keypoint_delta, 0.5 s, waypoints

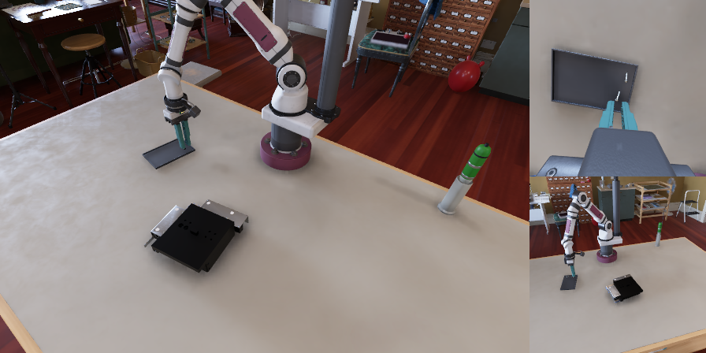R -262 621 824, 0 100 0, 67 0 74, 12. Camera 652, 1 68 73, 100 -1 0

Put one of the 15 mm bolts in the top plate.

R499511500497499506499499492
